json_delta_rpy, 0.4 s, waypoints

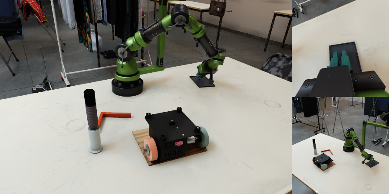R 78 428 33, -69 18 -70, 26 97 0, 12. Camera 999 -427 557, -77 42 -49, 47 88 2

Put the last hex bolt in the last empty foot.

{"arm": {"position": {"x": 1.8, "y": -0.2, "z": 28.5}, "rotation": {"roll": 1.9, "pitch": 7.3, "yaw": 0.1}}}
